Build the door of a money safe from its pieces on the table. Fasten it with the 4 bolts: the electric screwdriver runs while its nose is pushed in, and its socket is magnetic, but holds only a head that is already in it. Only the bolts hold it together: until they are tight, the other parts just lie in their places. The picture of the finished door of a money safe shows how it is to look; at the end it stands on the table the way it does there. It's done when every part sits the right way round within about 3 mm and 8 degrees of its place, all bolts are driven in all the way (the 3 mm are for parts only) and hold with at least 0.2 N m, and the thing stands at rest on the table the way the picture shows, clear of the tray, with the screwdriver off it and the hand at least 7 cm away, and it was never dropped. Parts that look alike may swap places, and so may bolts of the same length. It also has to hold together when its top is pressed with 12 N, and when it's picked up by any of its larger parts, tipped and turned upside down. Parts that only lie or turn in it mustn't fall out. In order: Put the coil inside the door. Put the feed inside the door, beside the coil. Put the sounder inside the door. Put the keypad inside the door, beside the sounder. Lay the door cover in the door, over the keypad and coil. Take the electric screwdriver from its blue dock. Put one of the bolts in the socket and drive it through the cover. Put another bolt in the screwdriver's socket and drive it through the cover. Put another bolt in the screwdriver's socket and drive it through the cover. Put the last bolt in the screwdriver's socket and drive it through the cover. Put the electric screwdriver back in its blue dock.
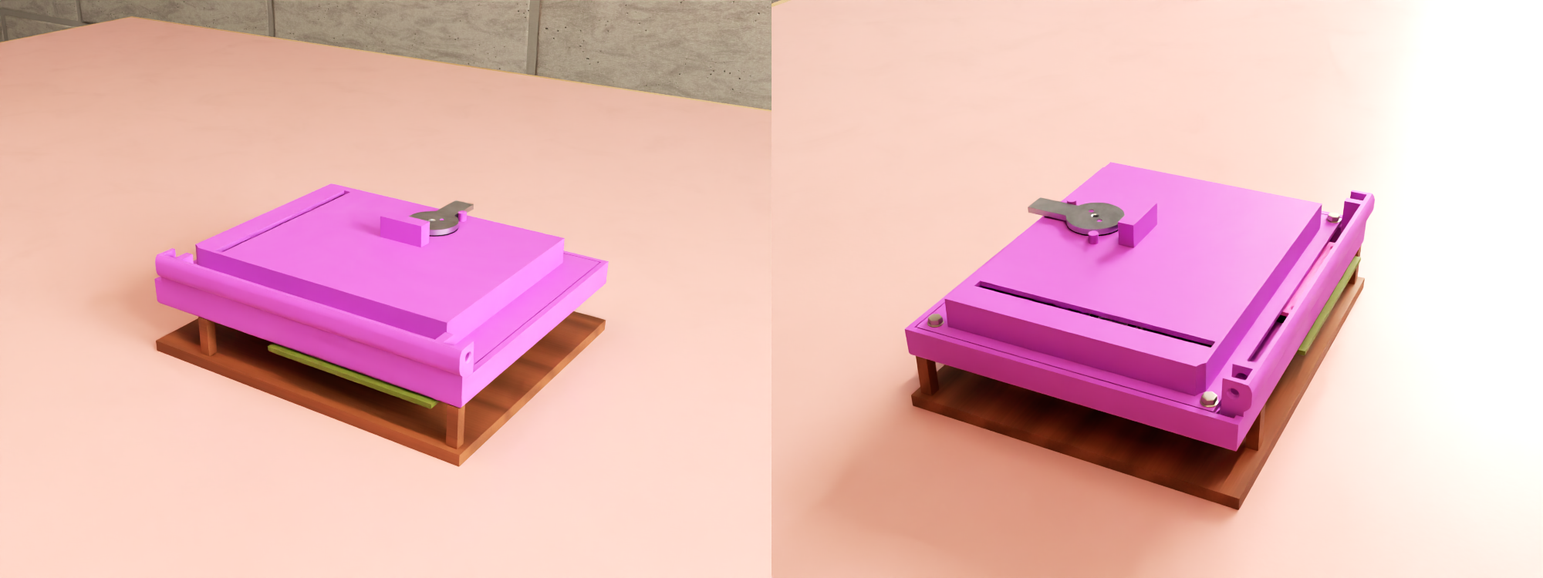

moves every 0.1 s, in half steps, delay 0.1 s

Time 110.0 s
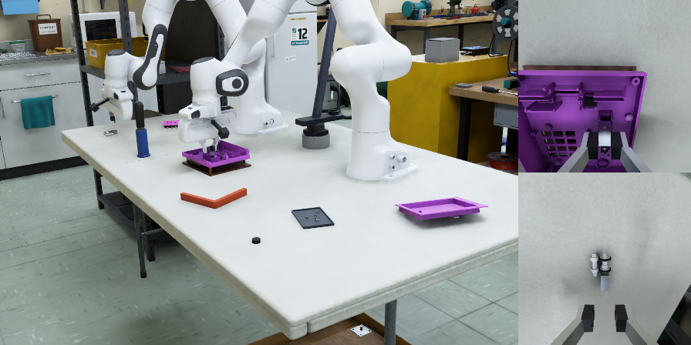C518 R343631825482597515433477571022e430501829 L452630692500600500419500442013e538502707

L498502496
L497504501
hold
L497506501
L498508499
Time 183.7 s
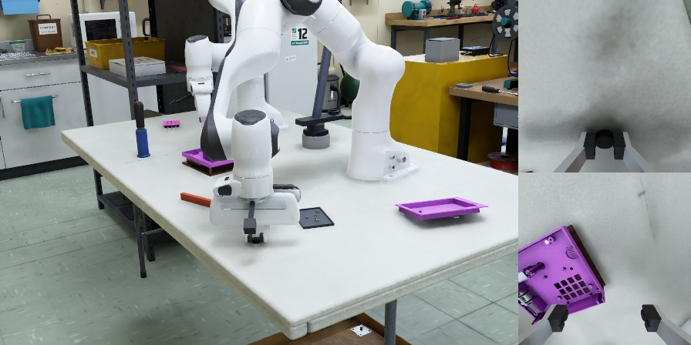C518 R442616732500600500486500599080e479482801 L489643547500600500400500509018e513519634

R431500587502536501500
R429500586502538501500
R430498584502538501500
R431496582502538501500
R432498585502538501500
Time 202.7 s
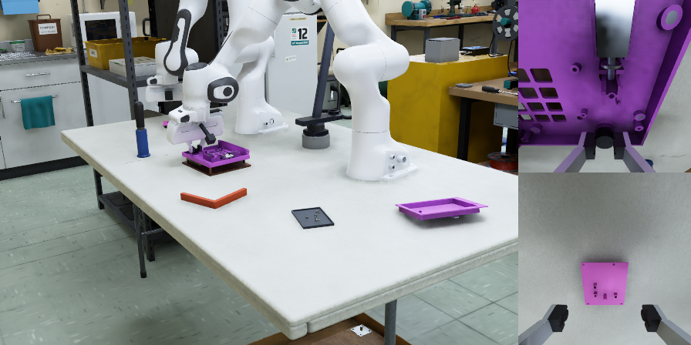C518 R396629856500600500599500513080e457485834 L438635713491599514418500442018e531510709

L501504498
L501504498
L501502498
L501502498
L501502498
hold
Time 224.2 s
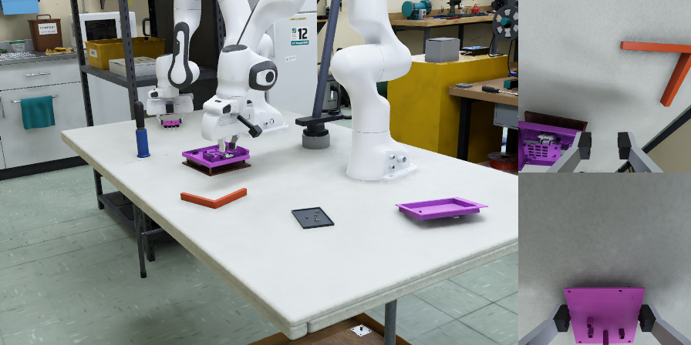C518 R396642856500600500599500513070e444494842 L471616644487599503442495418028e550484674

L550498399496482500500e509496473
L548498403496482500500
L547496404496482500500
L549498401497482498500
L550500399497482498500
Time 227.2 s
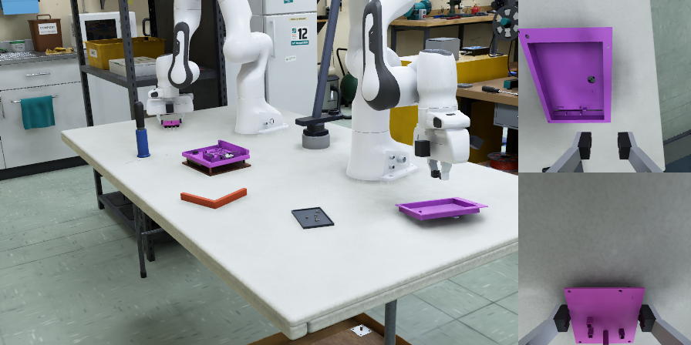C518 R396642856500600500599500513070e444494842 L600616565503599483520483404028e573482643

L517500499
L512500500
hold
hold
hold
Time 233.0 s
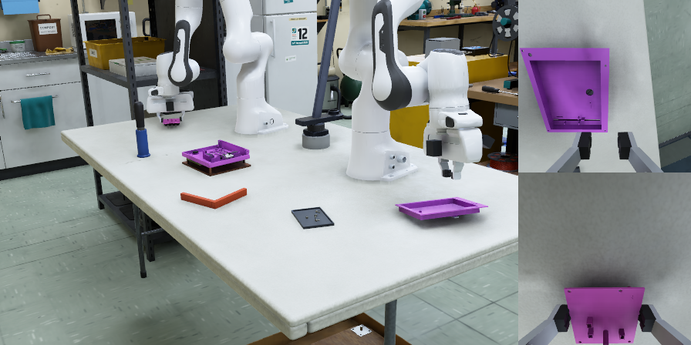C518 R397638856500600500599500513070e449490840 L605616565504598483521483404028e575483642

R501416482500486500500 L500500500
R503408464500480500500
R505414442499474497500
R505426423499470497500
R502444408499468497500
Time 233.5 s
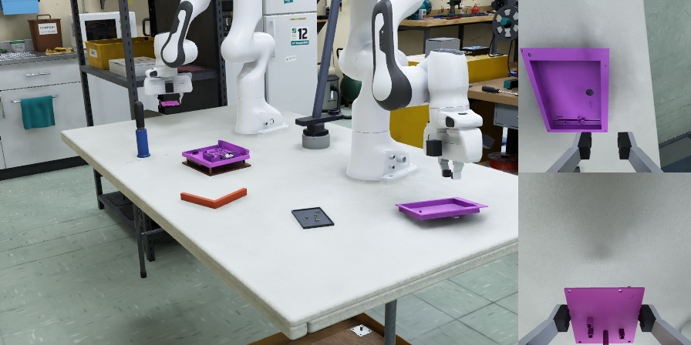C518 R397618847499600500596501530070e467481824 L605616565504598483521483404028e575483642

R501460395498468499500
R504472390498466499500
R507474389498464499500
R506474391498462499500
R504474390498462499500
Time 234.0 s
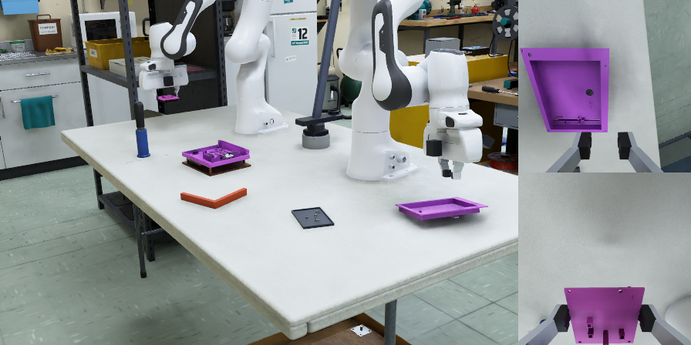C518 R398608820500600500582500557070e484480809 L605616565504598483521483404028e575483642

R502476389498462499500
R502476389498460499500e525504490
R506480391498458499500
R513482391498458499500
R523488390498460499500
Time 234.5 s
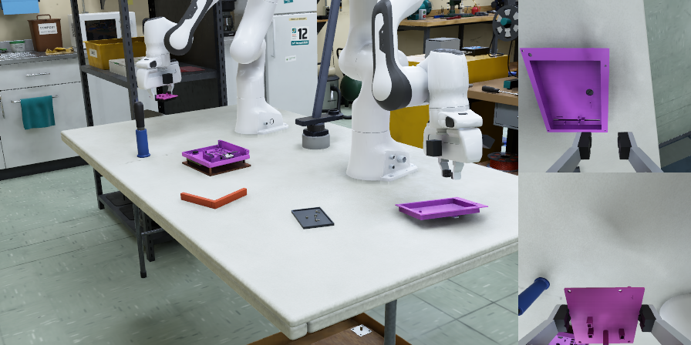C518 R400602791500600501556500583070e493481806 L605616565504598483521483404028e575483642

R532494390498460499500
R541498394498458499500e511502497
R551502397498458499500
R559508403498458499500
R566516407498460499500
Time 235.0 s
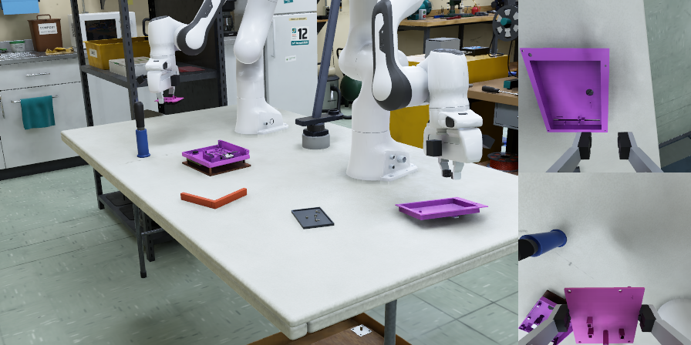C518 R410601764500600501522499598070e496481806 L605616565504598483521483404028e575483642

R569520411498460499500
R571524414498460499500e484500492
R571526414498462499500
R572526417498464499500
R572524420498464499500
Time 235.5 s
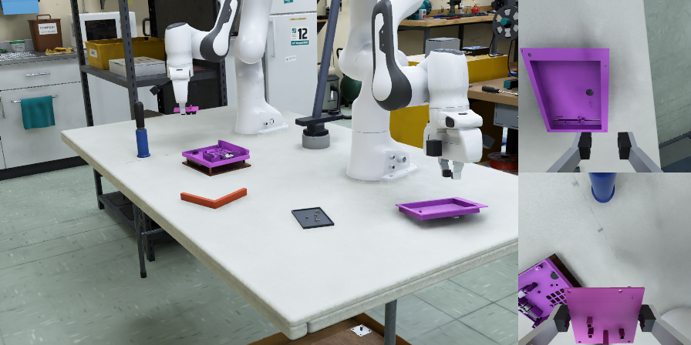C518 R428607741500600501487499599070e493481805 L605616565504598483521483404028e575483642

R573524418498464499500
R573528418498466499500
R573528418498468499500
R568536420497470498500
R559552426497472498500
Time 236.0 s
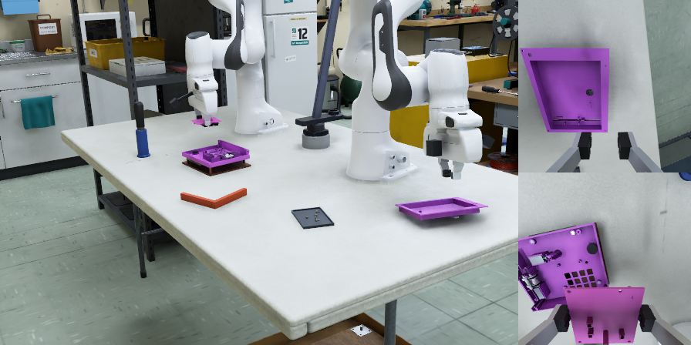C518 R447613720499600501457498590070e477482800 L605616565504598483521483404028e575483642

R544566447497476498500
R527570472497482498500
R512558488498490499500
R504538498
R502520501
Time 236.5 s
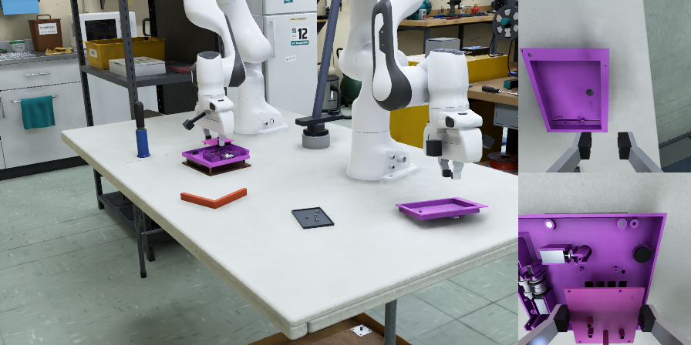C518 R455629711500600500443500582070e452492789 L605616565504598483521483404028e575483642

R499510502
R500506500
hold
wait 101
R500502500
R499506502
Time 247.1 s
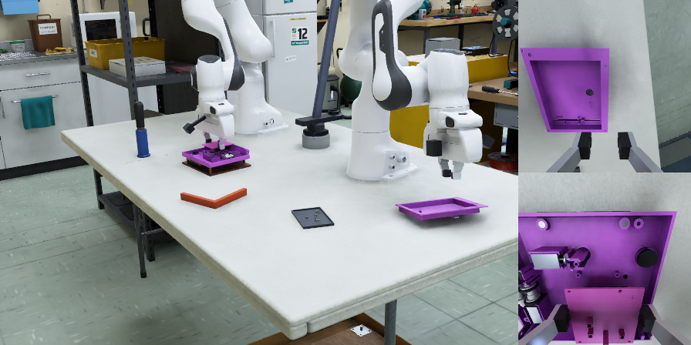C518 R455631711500600500443500582070e451494787 L605616565504598483521483404028e575483642

R499508502
R499508502
R500508500
R500510500
R500510500
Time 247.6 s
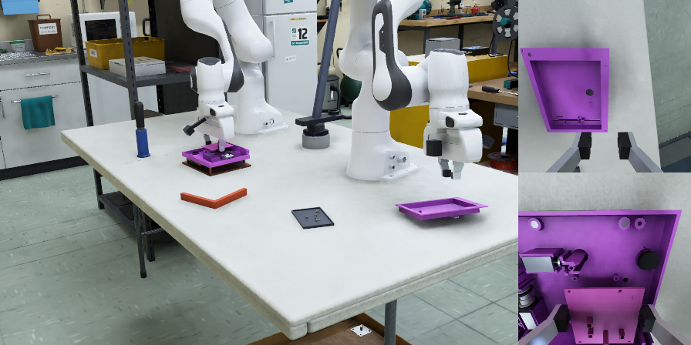C518 R455633711500600500443500582070e450495786 L605616565504598483521483404028e575483642

R500510500500498500500
R498508499
hold
R498502499
R500502500
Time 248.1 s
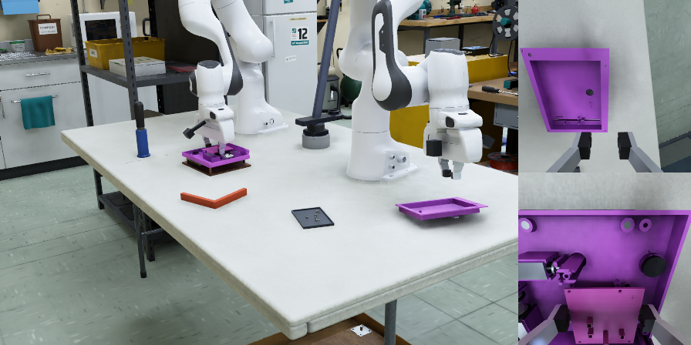C518 R454635711500600500443500582070e448497784 L605616565504598483521483404028e575483642

R501502503
R503502502
R504502500
R504502498
R499502497
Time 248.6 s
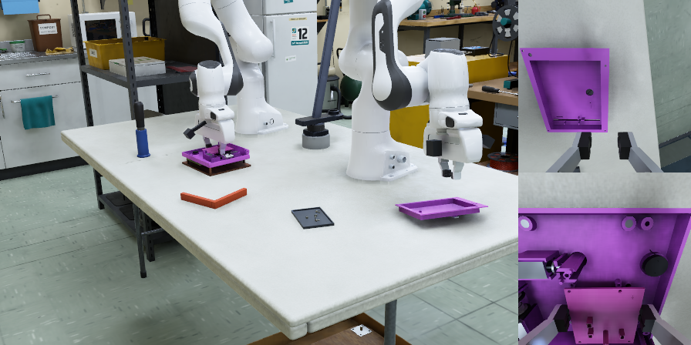C518 R455635711500600500442500582070e448497784 L605616565504598483521483404028e575483642

R497502498
R497502501
hold
R499500502
R501500503
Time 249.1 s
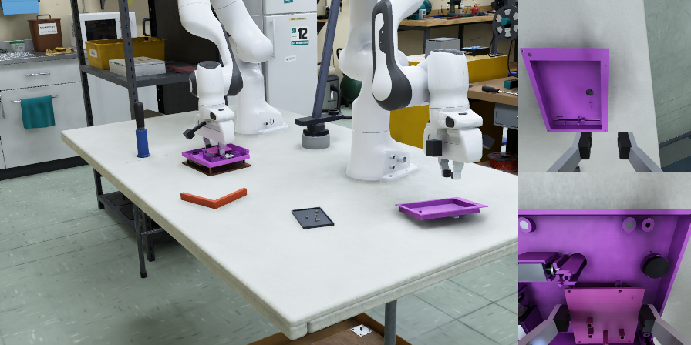C518 R455636711500600500443500582070e448497784 L605616565504598483521483404028e575483642

R502502501
R500504500
R500506500
R500506500
hold
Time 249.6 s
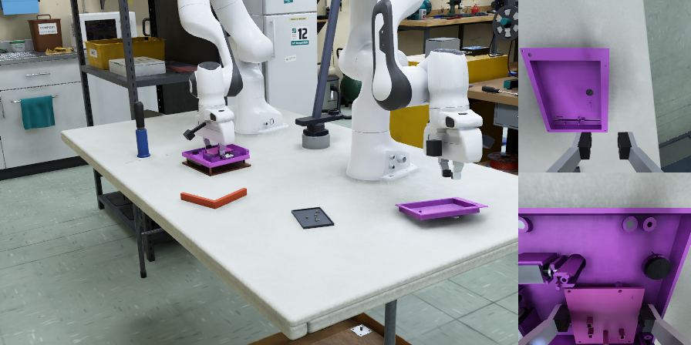C518 R455636711500600500443500582070e448498783 L605616565504598483521483404028e575483642

R501502498
R501502498
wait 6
R500502500500500500514
R500502500500500500507
hold
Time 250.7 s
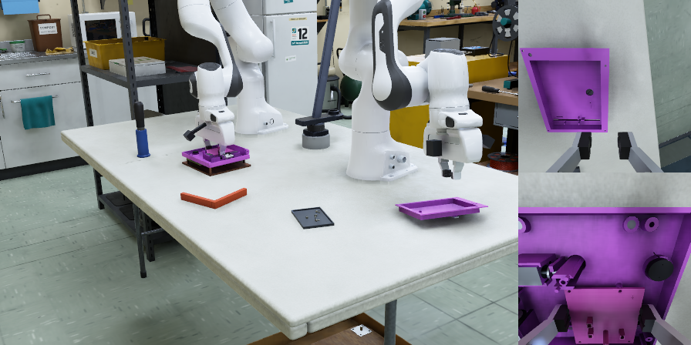C518 R455637711500600501443499582073e448498783 L605616565504598483521483404028e575483642

hold
hold
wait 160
L501502498
L502510497
L502518497
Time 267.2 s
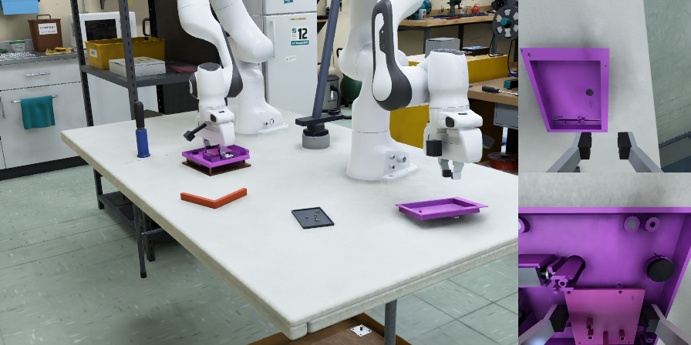C518 R455637711500600501443499582077e447498783 L605616565504598483521483404028e575483642

L502526497
L503538495
L503550495
L501554494
L502550492
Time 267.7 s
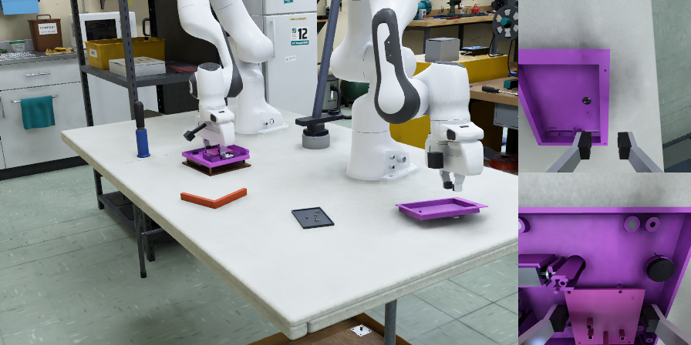C518 R455637711500600501443499582077e447498783 L606625564504598483521482404028e568488629

L501542494
L500534496
L499524495
L500518496
L501510498
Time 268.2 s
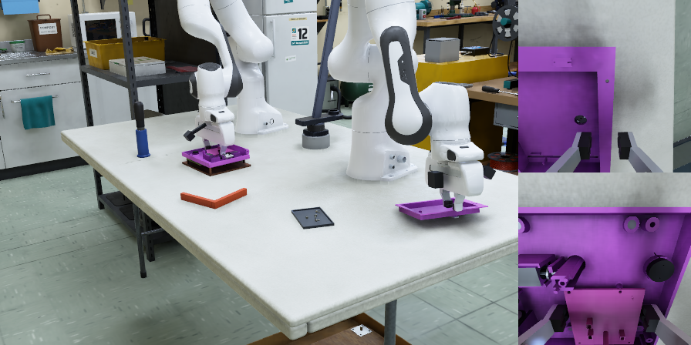C518 R455637711500600501443499582077e447498783 L606635562504598483521483404028e567495618

L499506497
L499504497
hold
L500502500
L500502500500500500472
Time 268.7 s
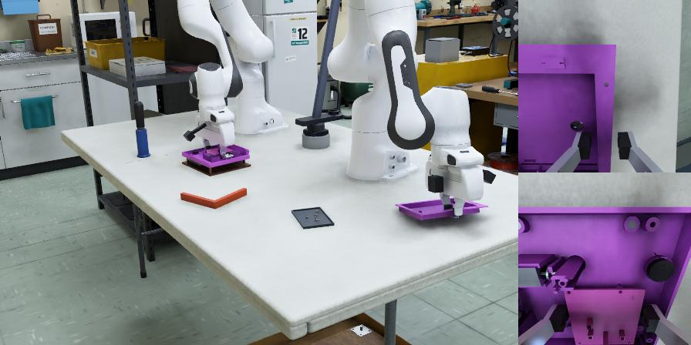C518 R455637711500600501443499582077e447498783 L606637562504599483521483404028e567496616

hold
hold
hold
hold
hold
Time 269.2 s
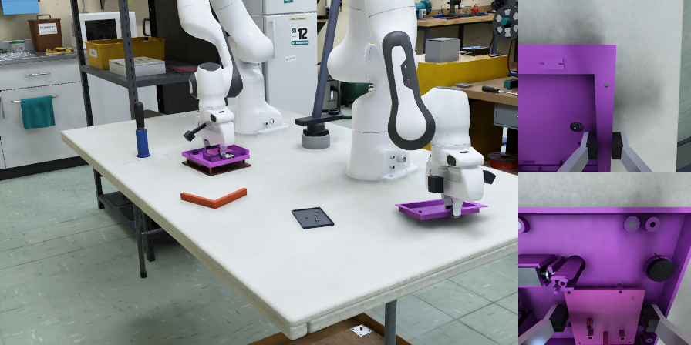C518 R455637711500600501443499582077e447498783 L606637562504598483521483404014e567497615

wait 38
L500498500
R500488500 L499486502
R500474500 L500470504
R498454499503506499500 L497448510501498498500
R499440502507512497500 L491434515504498498500
R497442501511518493500 L479444520507496497500
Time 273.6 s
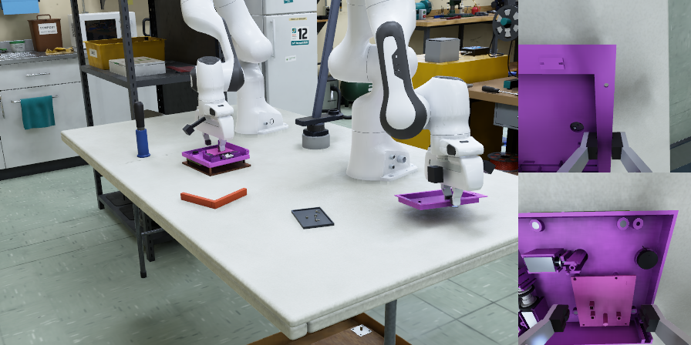C518 R454630711500600502445499584077e450495786 L605629563504599484522483404014e567492622

R495458504515522491500 L468468522508496498500
R495468504516524489500 L461482521507498497500
R495468504516526489500 L462484519507498497500
R495470504516526489463 L463486522508496498500
R492472505514526488500 L462488524510496499500
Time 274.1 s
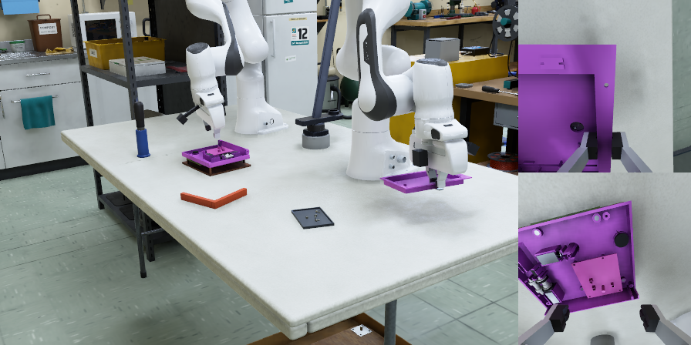C518 R453619712510599514463491593077e454490792 L597622569507599491525489404014e567485637

R490474505514526485500 L459490524510496499500e461496533
R489474507514528485500 L456490522509496496500
R489474507514528485500 L456490522509494496500e423508535
R484470511515536479500 L444490531514492497500
R476464516519548469500 L423488542518492497500
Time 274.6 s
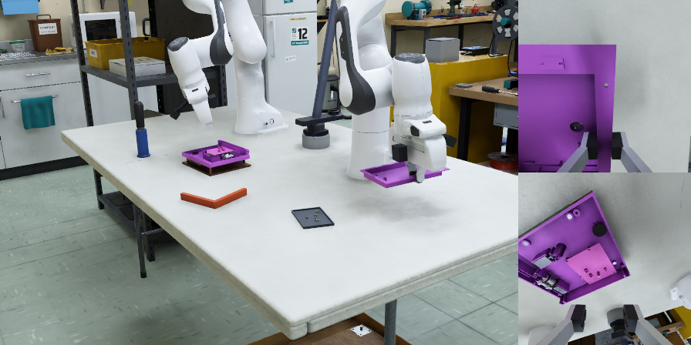C518 R451612714528594521487482598040e454489795 L586619575509600499530497405014e555484647

R473460517519558460500 L409484550522490495500
R472460516517560457500 L402482550525488497500
R469462512511560455500 L401482552527488498500
R468462506506560455500 L404482554529488499500
R466460503502560454500 L406482555529486499500
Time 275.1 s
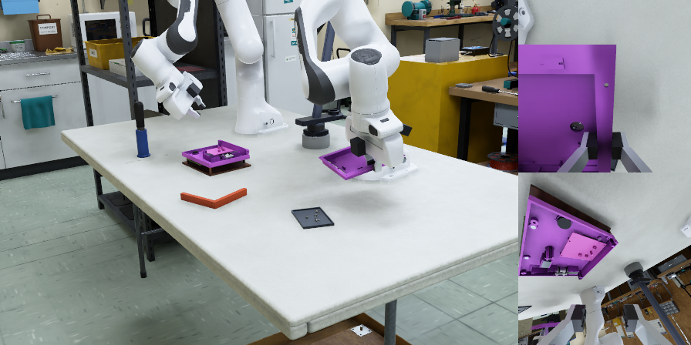C518 R444602718567574507528466590040e448490801 L561615589512597521540514410014e537490666

R466458498497560456500 L407480556529486499500
R465458493489562456500 L408480559531486500500
R463460487485562456500 L410482560529486502500
R462458482481562458500 L410484562531484503500
R463456475477560460500 L409484564531484503500
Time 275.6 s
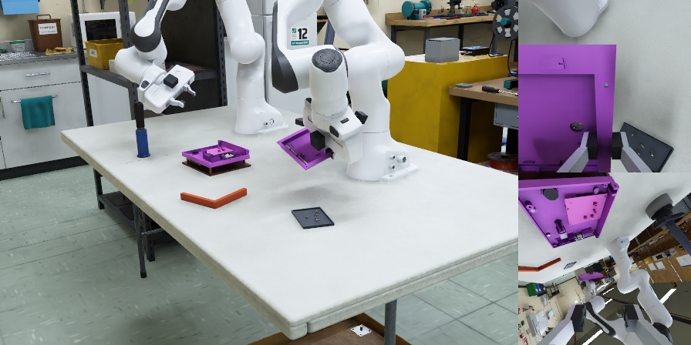C518 R434589715581537454559454566040e445490811 L535610606507587548554537424014e536491676

R460452469472560464500 L411484565530484504500
R458452465469562467500 L413484566530486504500
R460454466472554473500 L414482567531484507500
R462460470478540482500 L417480571531484507500e529482471
R471470478485524491500 L419480572531484507500
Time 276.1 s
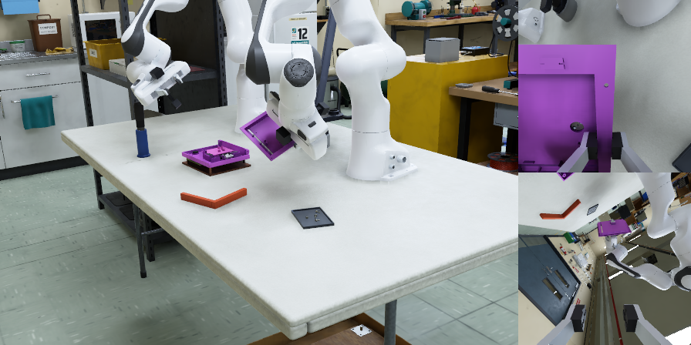C518 R424578707556506418573450547040e446489815 L514606622497574567561554443014e539489674

R485484486493510496500 L418480574530484509500
R493492493 L417480571529484510500
L415480570529484510500
R498498499 L415480570529484510500
L415478570528484512500e495502490
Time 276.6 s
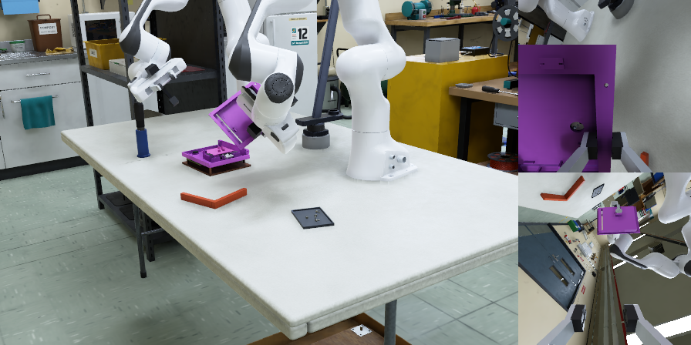C518 R421574704551500414575450544040e446489815 L493601641483553583564570468014e545486667

L416478568525484513500
L418482569525484513500
L418482569523484512500e475512518
L419480572523484512500
L419478572522484514500
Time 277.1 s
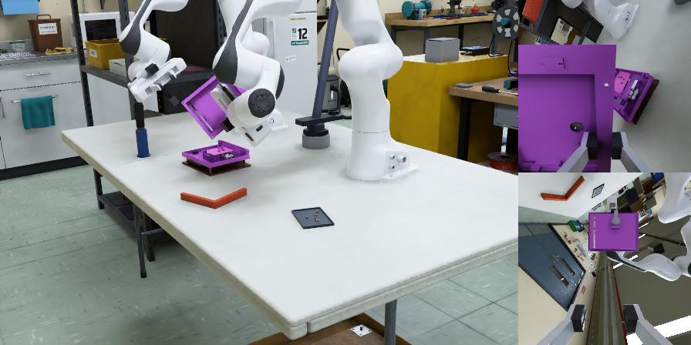C518 R421574704550500414575450544040e446489815 L471596660468531589559580493014e541488668

L420480570520484512500e477514526
L420480570520486512500
L420480570518486513500
L418480569518486513500
L421482569516488512500e477520533
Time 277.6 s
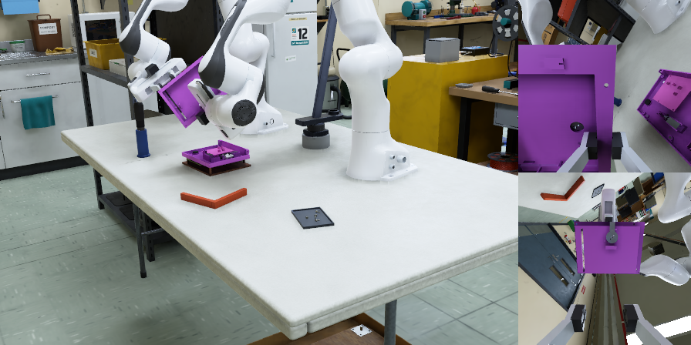C518 R421574704551500414575450544040e446489815 L450591679455511589550585515014e535491675

L431484559513490510500
L443488547509492508500
L460490532
R500500500 L476494520
L487494511
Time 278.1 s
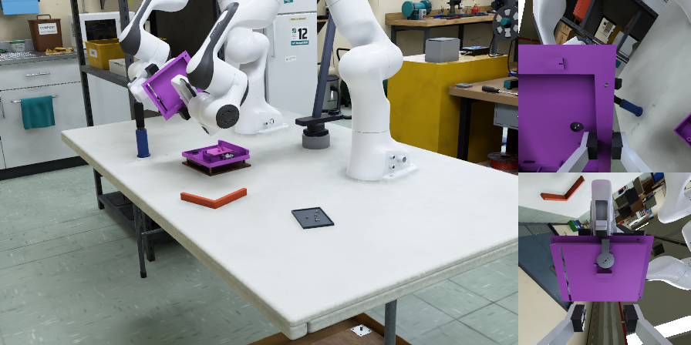C518 R421574704551500414575450544040e446489815 L435588692450500586544586525014e530496682

L493498507
L498498503
hold
hold
hold
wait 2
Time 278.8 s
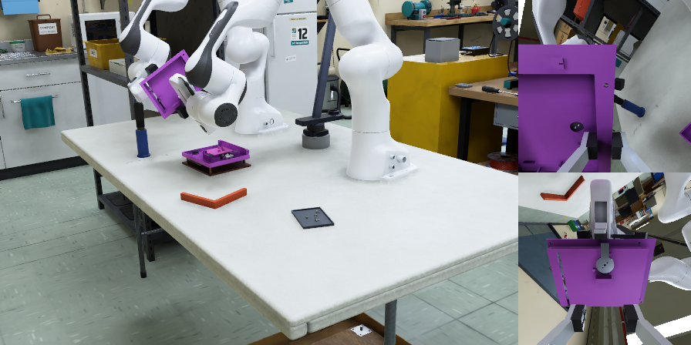C518 R421574704550500414575450544040e446489815 L434587693449500586543587525014e530496682

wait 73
R502500497
R508502486
R514502473
R519500465498500499500
R520500463
R519500469
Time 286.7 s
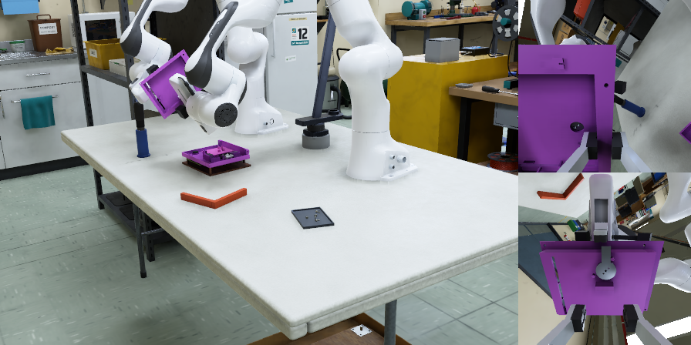C518 R423574699551500414574450544040e444490814 L434587693449500586543587525014e530496682

R515500476
R510500480
R509500485
R505500491
R502500497
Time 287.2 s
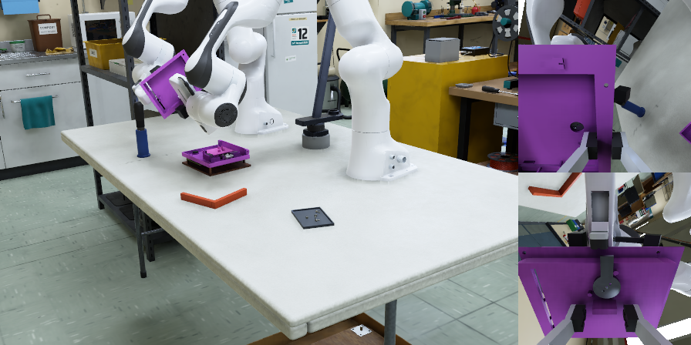C518 R427575693551499414574450544040e442492812 L434587693449500586543587525014e530496682

R501500498
R501500498500500500460
hold
hold
hold
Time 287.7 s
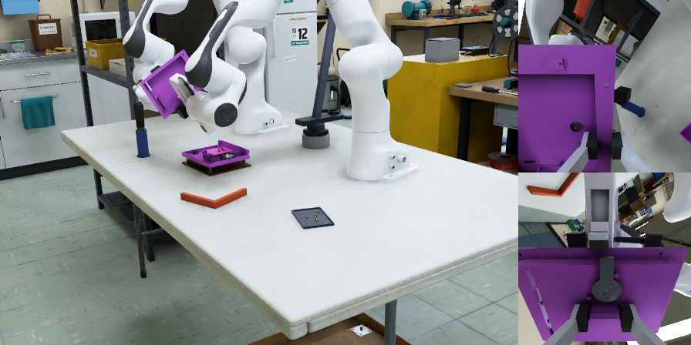C518 R428575692551499414574450544025e442492812 L434587693449500586543587525014e530496682

hold
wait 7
L500500500500498500514
L500500500500498500509
hold
hold
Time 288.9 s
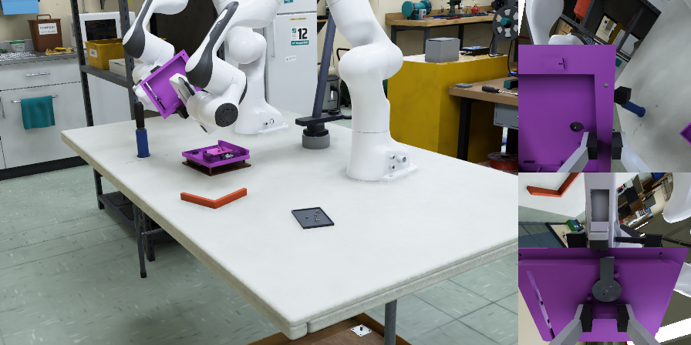C518 R428575692551499414574450544025e442492812 L434587693449500586543587525020e530496682

hold
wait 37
R497500505 L502500497
R491498518 L510500483
R488502530502496501500 L519500465e501498494
R494516536510482506500 L528502442497494498500
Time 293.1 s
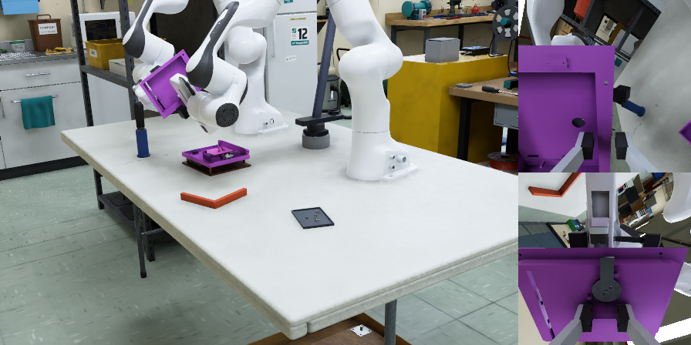C518 R427575694550499414574450544025e443491812 L435587692448500586543587526023e531495681

R505532534519466514500 L531506425493488496500
R524540519528450524500 L522512406489478491500
R535546507530440532500 L511522397486470489487e518486478
R538546502528434538500 L501526391483464485500
R533546504526434542500 L496530392483462482500
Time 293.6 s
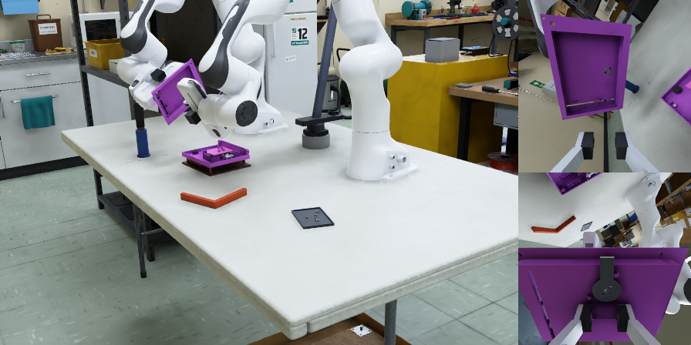C518 R431584701577527442563452561025e439494808 L441591668434511574544586526011e535491675

R530544504521436546500 L496528387484460481500e506496494
R530542504516436547500 L494528386484458481500
R530540504510436548500 L492528387485456479500
R528538503505434550500 L490530386487454476500e487510513
R525536501498434550500 L493530385489452472500
